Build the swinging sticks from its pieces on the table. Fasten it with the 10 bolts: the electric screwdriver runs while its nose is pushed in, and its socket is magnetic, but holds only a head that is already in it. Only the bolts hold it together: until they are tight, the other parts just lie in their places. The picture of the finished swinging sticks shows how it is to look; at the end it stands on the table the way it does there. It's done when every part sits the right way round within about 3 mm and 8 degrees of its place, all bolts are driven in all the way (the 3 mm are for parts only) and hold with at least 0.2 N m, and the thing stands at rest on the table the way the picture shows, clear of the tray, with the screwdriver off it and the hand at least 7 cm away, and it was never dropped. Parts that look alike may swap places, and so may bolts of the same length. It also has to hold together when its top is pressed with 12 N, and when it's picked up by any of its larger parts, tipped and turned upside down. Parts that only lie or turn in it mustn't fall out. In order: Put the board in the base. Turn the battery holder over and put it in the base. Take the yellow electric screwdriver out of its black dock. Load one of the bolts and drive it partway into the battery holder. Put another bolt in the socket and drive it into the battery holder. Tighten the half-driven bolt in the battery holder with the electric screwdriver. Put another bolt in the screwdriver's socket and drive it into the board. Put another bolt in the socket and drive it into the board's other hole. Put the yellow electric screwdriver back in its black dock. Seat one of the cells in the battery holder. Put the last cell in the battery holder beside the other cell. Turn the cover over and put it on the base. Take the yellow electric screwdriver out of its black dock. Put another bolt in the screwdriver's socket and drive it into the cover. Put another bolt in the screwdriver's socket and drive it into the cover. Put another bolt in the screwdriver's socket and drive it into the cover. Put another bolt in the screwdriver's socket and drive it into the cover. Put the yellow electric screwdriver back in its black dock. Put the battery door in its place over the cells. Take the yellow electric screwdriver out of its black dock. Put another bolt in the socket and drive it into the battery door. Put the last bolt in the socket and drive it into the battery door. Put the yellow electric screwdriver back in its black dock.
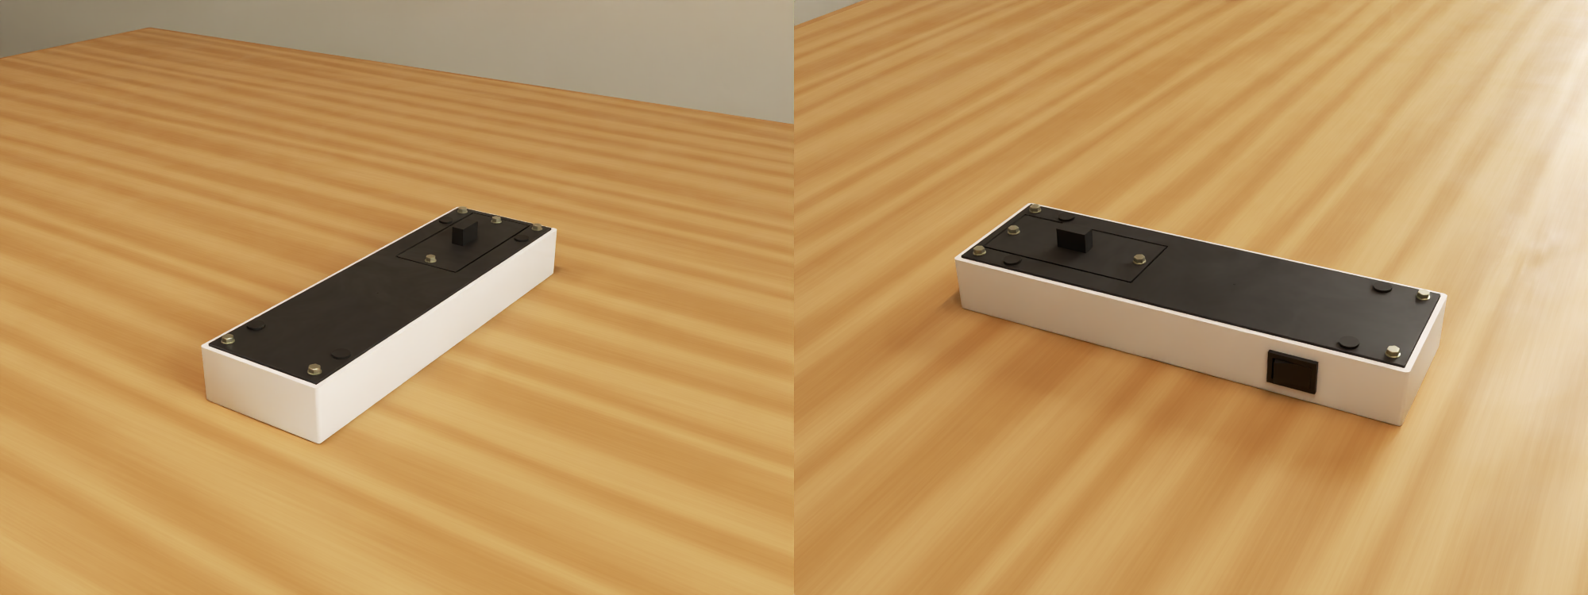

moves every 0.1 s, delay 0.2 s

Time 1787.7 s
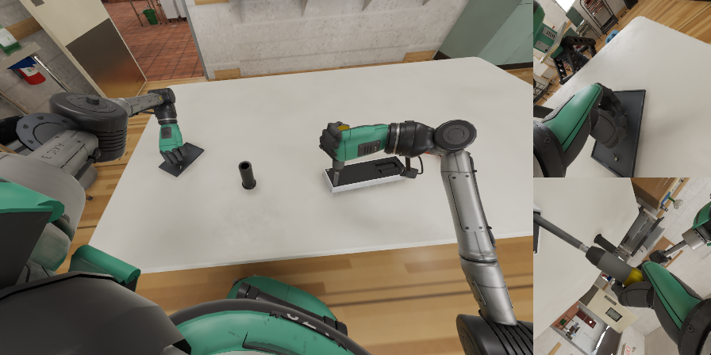C555 R529575336453521586417523449000t536564602i520536570m506535569r491532563l478532559e582592234 L408623360500600496489504599001t517465606i518441608m506457574r490460566l479461560e420546312 E520546

R489505498501500492500r499512492l500507489
R494503498501500495500
R497502499500500497500
hold
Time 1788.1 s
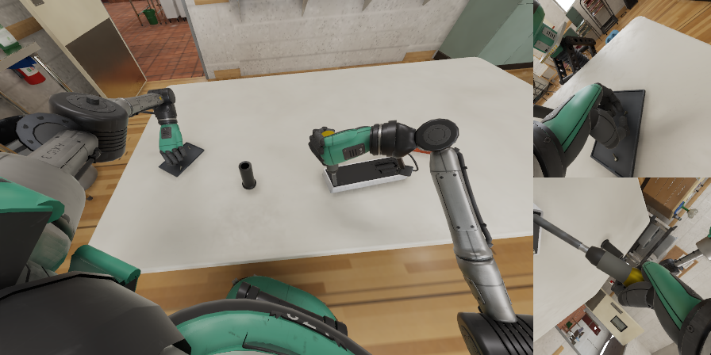C555 R524578335456525586421535449000t536564602i520536570m506535569r491532563l478532559e582591236 L408623360500600496489504599001t517465607i518441608m506457574r490460566l479461560e420546312 E520546

R500499500
R501498499500500500500
R501496499m499510489
R501493499
